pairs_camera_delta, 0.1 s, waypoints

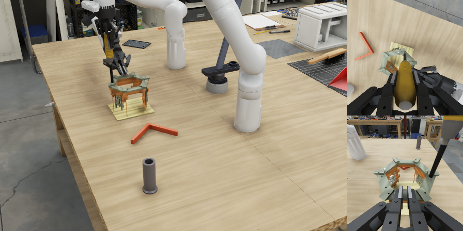R -218 -193 1650, 41 77 -49, -90 23 -38, 8. L -250 -282 1490, 0 85 53, -67 -39 63, 30. Camera 827, 0 -86 -51

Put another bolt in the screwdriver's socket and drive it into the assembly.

R: position x=-1 y=+3 z=+2 rotation rx=+0.4 ry=+0.1 rz=+0.2 grip=+1 | L: position x=+1 y=+5 z=+3 rotation rx=-0.5 ry=+0.1 rz=-0.1 grip=-30
